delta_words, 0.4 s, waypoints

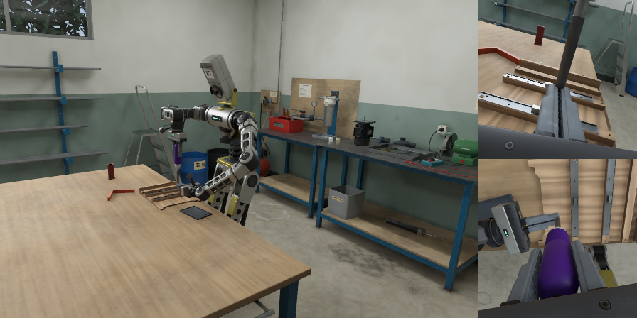R -319 433 1762, -2 100 0, -71 -1 70, 33. L -313 610 1759, -70 5 71, 71 0 70, 2. Base. Camera 708, 1 25 97, 100 -3 0

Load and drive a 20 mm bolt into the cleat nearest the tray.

R up 2 tipaway 0 close 10 L down 1 tipaway 0 open 7 B500500500
